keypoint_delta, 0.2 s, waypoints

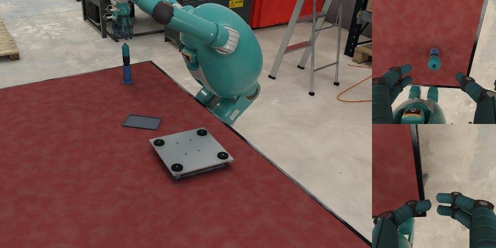R -340 774 2166, 0 100 0, -48 0 87, 8, tips 0 -13 129, 12 12 130, -12 12 130. L -276 658 1905, 2 100 -1, -49 2 87, 79, tips 0 49 145, 12 -48 146, -12 -48 146. Base. Camera 913, 1 52 86, 100 -2 0

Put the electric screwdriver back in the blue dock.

done
